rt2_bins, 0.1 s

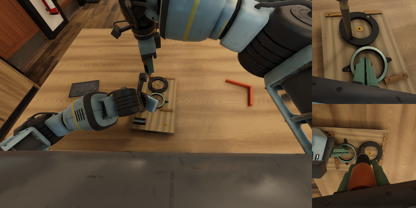R 550 28 183, 5 -9 -99, 98 17 3, 36. L 483 19 49, 57 -32 -76, -49 -87 0, 2. Base. Camera 199 1 476, 51 1 -86, 1 -100 0

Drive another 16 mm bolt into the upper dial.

0 128 128 128 128 128 128 192 128 128 128 128 128 128 255 128 128 128
